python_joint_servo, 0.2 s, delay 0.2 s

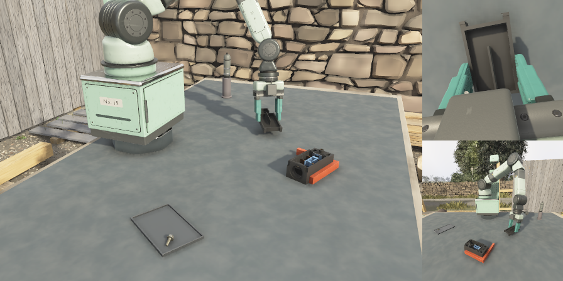R joints -64 58 -28 108 32 24 77, 356 238 53, 9 -17 -98, -86 -51 1, 60. Camera 638 -919 476, -36 84 -40, 92 39 -1
arm.servo_j([-1.112, 1.010, -0.481, 1.887, 0.556, 0.421, 1.343])
arm.gripper.move(0.060)

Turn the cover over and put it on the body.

arm.servo_j([-0.510, 0.880, -0.129, 1.937, 0.923, 0.562, 0.620])
arm.gripper.move(0.050)
